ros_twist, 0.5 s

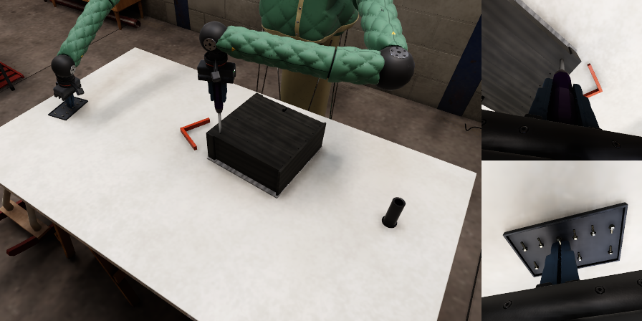R 823 -709 777, 4 -23 -97, 99 17 0, 2. L 729 33 1044, -1 0 -100, 37 -93 0, 27. Base. Camera 1524 628 1758, -59 -38 -71, -54 84 0

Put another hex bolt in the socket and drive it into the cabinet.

right_twist: {linear: {x: -0.005, y: 0.023, z: 0.024}, angular: {x: 0.01, y: 0.01, z: 0.01}}
right_gripper: {position: 0.000}
left_twist: {linear: {x: 0.000, y: -0.001, z: -0.004}, angular: {x: 0.00, y: -0.02, z: 0.00}}
left_gripper: {position: 0.018}
cmd_vel: {linear: {x: 0.000, y: 0.000}, angular: {z: 0.000}}
